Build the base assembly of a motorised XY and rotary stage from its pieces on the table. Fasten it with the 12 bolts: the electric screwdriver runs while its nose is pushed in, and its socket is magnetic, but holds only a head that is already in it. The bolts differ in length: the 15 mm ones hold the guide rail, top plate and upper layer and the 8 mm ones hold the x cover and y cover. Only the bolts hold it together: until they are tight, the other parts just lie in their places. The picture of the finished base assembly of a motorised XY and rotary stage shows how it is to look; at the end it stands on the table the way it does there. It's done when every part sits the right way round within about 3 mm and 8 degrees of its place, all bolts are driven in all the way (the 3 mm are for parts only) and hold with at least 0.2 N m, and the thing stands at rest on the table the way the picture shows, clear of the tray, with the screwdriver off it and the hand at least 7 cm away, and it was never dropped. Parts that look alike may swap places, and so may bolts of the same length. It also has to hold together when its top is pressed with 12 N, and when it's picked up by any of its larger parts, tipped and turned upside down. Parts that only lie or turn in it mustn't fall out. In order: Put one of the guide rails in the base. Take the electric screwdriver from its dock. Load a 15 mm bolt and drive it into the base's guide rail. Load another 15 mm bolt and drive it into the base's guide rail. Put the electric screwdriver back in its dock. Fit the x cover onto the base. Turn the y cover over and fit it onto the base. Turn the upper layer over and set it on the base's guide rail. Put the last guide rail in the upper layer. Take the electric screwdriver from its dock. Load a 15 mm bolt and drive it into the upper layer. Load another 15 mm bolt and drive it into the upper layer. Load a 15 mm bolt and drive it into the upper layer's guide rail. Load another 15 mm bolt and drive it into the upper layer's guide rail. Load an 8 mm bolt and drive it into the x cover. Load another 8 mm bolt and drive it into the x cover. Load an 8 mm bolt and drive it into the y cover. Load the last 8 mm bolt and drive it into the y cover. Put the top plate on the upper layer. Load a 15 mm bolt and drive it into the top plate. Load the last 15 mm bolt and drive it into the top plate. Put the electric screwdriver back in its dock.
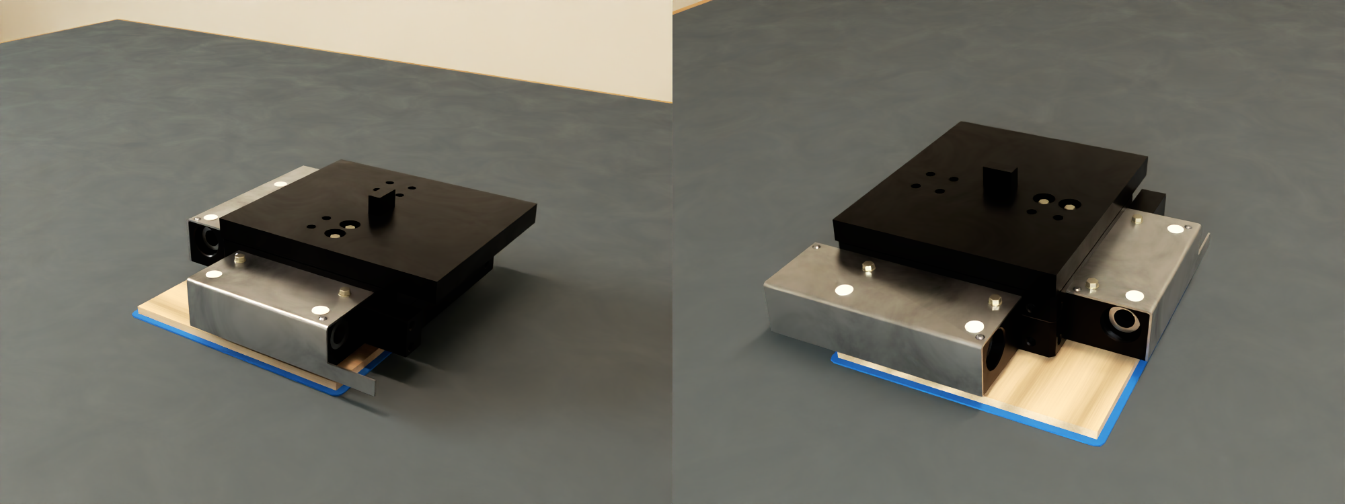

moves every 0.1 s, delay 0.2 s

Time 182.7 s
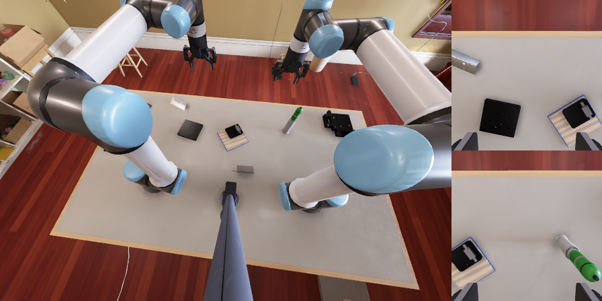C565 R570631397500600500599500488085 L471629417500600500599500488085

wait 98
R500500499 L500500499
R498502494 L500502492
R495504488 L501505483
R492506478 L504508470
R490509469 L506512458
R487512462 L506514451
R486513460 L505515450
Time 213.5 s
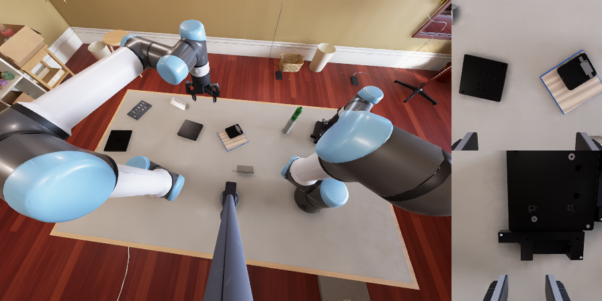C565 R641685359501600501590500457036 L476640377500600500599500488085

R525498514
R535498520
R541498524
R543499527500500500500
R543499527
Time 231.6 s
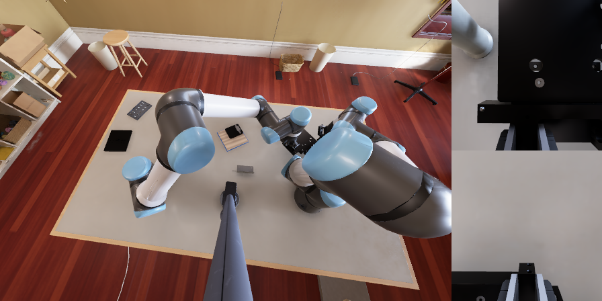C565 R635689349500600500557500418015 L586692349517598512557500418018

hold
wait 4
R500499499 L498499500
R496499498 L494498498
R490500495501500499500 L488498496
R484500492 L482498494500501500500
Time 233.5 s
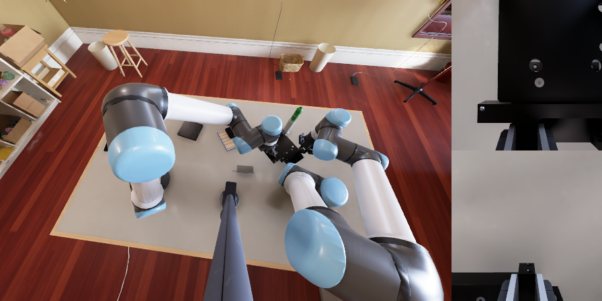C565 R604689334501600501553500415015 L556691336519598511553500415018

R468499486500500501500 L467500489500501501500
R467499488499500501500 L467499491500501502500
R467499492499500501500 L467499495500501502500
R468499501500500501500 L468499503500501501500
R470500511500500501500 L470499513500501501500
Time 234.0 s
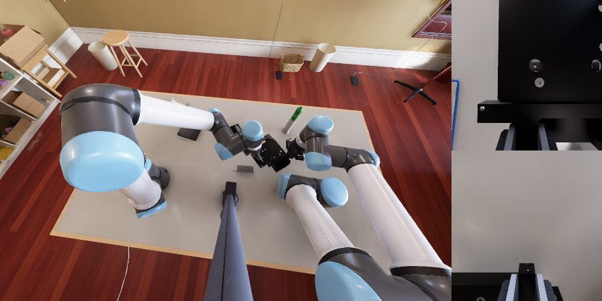C565 R586689327501600501551500414015 L537691330519598511551500414018

R473499518 L472499521500501501500
R475499522500500501500 L474498526
R475499524500500500500 L473498528501501501500
R474499525 L473497528
R473499526500500500500 L473498529501500501500
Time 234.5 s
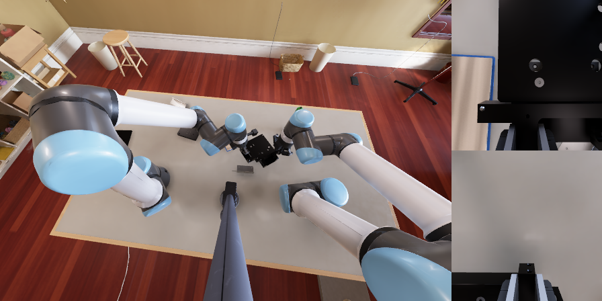C565 R570689335501600501549500413015 L522691340519598510548499413018

R473500526 L474498529
R474500525500500501500 L476499528501500501500
R475500524 L477499527501500501500
R474499525500500501500 L476498527501500501500
R473498525 L475498528
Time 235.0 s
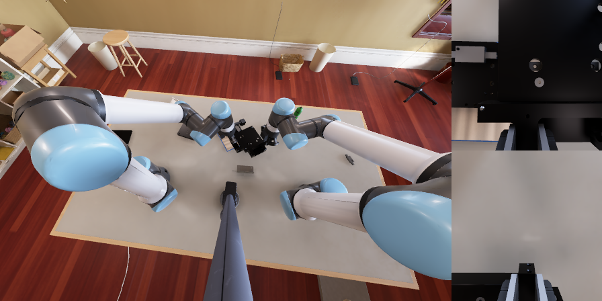C565 R556689349501600501547500412015 L508691355519598510546500411018

R474498525500500501500 L475499528501500500500
R475498524 L475499528
R476500522500500501500 L476501526500500501500
R479503520 L478503523
R485507515 L484507516501499501500
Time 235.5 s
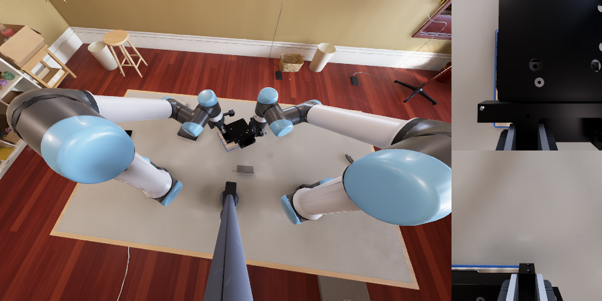C565 R542689362501600501545500411015 L494691369520598509544500410018

R491510510500499501500 L490511510
R495512504 L495513506
R498511501 L498512502
R500508499 L500509501
R500505499 L500505501
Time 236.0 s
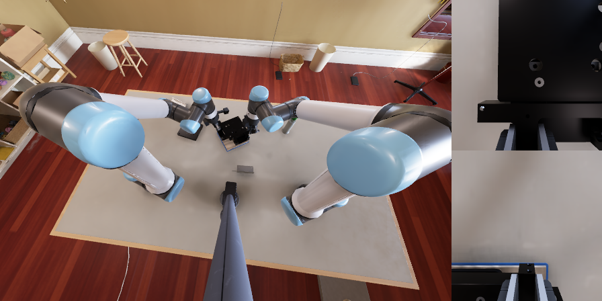C565 R536694368501600501544500410015 L488696376519598509544500410018

L500502501
hold
hold
hold
hold
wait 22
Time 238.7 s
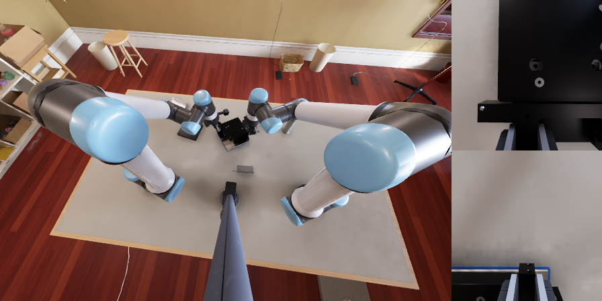C565 R536696368501600501544500410015 L488699376519598510544500410018

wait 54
R500500499 L500500500
R500503500 L500502500
R500505500 L500505500
R500505500 L500506500
R500505500 L500505500
R501505500 L500505500
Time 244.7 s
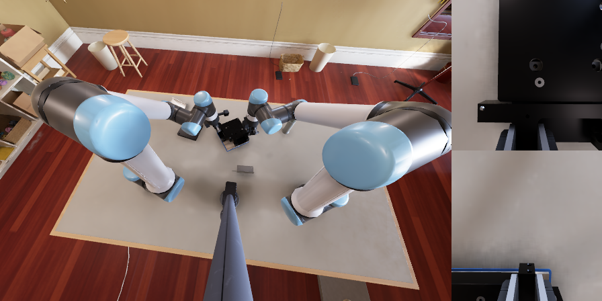C565 R536698369501600501545500410015 L488701376519598509545500410018

R501504499 L500505500
R500503500 L499504500
R500502500 L499503501
R500502500 L499503500
R500502499 L499503500
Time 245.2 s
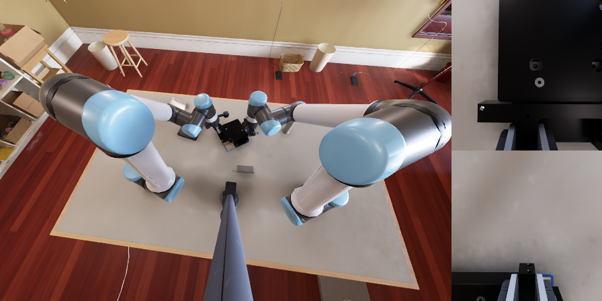C565 R536701369501600501545501411015 L489703376519598510545500411018

hold
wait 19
R500503499499499500515 L499504500500500501515
hold
hold
hold
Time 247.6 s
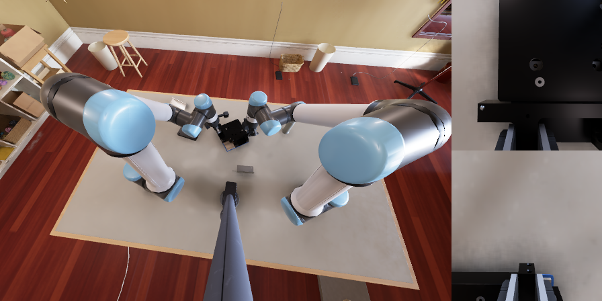C565 R536701369501600500545500411026 L488704376519598510545501410032

hold
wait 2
R500499500 L500498499
R500496500 L499496499
R500491501 L498491499
R499485501 L498486499
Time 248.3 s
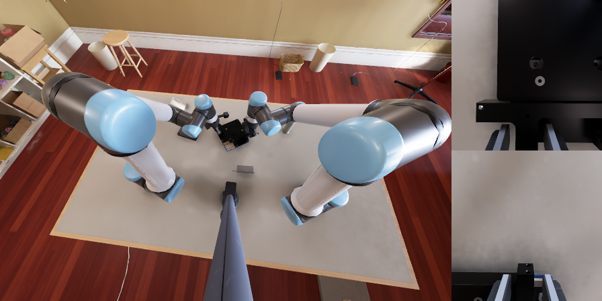C565 R536701369500600500545500411030 L488704376519598510545501410033

R499479500 L498480499
R500474500 L498476499
R500474500 L499476499
R500479500 L499480499
R500488500 L500488499
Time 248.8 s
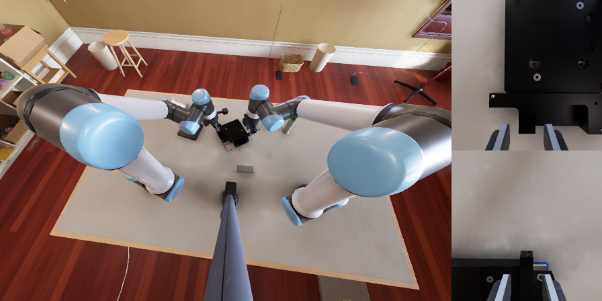C565 R536691369500600501545500411030 L487694375519598510545501410033

L500494500
hold
hold
hold
hold
hold
